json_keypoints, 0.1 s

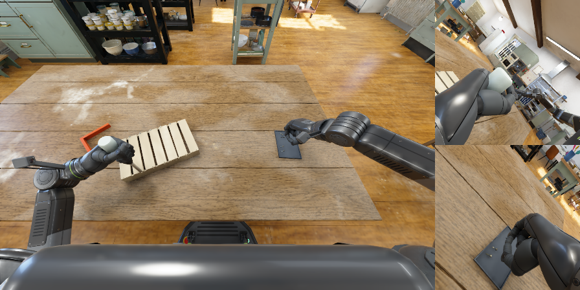R 433 -290 835, 0 0 -100, 96 26 0, 0, tips 18 42 106, 19 51 107, 7 45 63, -10 43 56, -22 42 51. L 290 234 975, -26 -96 7, -96 24 -16, 0, tips 35 -63 103, 20 -37 69, 5 -35 69, -9 -31 65, -22 -30 64. Base. Head 0 53. Camera 101 -1 1324, 53 0 -85, 0 -100 0
{"right": {"points": [432.4, -290.9, 954.8, 423.1, -293.0, 834.8, 442.4, -287.7, 834.9], "thumb": [18.0, 42.0, 106.4], "index": [19.2, 51.5, 107.3], "middle": [6.8, 44.9, 62.6], "ring": [-9.8, 42.6, 56.1], "little": [-21.8, 41.9, 50.9]}, "left": {"points": [320.4, 349.5, 966.8, 280.1, 236.2, 973.1, 299.3, 231.3, 976.2], "thumb": [35.0, -63.4, 102.7], "index": [19.8, -36.6, 69.1], "middle": [5.4, -34.9, 69.2], "ring": [-9.1, -31.0, 65.1], "little": [-21.6, -29.5, 63.6]}, "base": [0.0, 0.0, 0.000], "head": [0.001, 0.931]}

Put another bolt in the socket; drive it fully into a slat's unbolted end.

{"right": {"points": [432.8, -290.7, 954.7, 423.3, -292.9, 834.7, 442.9, -287.5, 834.7], "thumb": [18.6, 47.9, 102.9], "index": [20.0, 46.8, 104.9], "middle": [6.8, 44.8, 63.3], "ring": [-9.9, 42.7, 56.7], "little": [-21.2, 41.8, 50.9]}, "left": {"points": [320.7, 349.3, 963.6, 280.3, 236.1, 971.3, 299.5, 231.2, 974.4], "thumb": [34.0, -65.3, 101.7], "index": [20.0, -45.5, 55.1], "middle": [5.2, -46.0, 59.3], "ring": [-10.0, -43.8, 53.8], "little": [-22.0, -40.5, 47.4]}}
